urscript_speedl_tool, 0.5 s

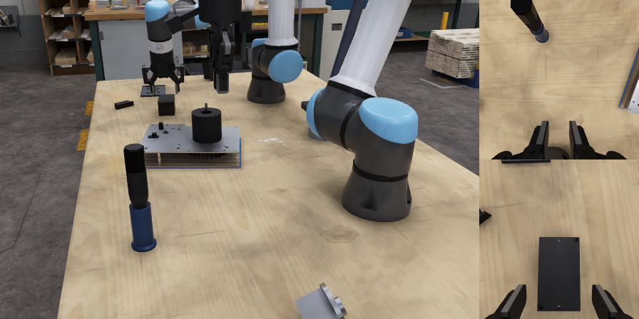R -255 418 1504, -2 96 27, 99 -1 11, 71. L -35 208 823, -1 100 -1, -23 1 97, 24. Camera 510, 0 41 91, 100 0 0

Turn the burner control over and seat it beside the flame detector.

speedl(in_tool([0.002, 0.000, 0.063, 0.01, 0.00, 0.02]), a=5) # right
rq_move(43) # right
speedl(in_tool([0.000, 0.000, 0.000, 0.00, 0.00, 0.00]), a=5) # left
rq_move(185) # left
